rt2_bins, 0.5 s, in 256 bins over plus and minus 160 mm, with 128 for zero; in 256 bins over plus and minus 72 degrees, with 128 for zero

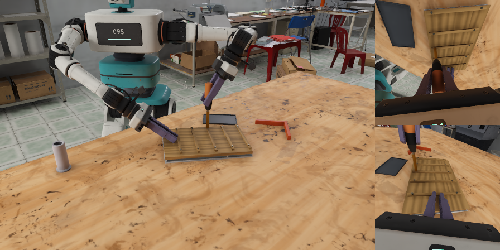R 465 289 40, -4 81 -58, 100 5 0, 12. L 357 397 150, 16 -47 -87, 95 32 0, 30. Base. Camera 1405 475 580, -88 -13 -45, -14 99 0

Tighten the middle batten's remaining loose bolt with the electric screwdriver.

0 128 128 128 128 128 128 231 128 128 128 128 128 128 255 128 128 128
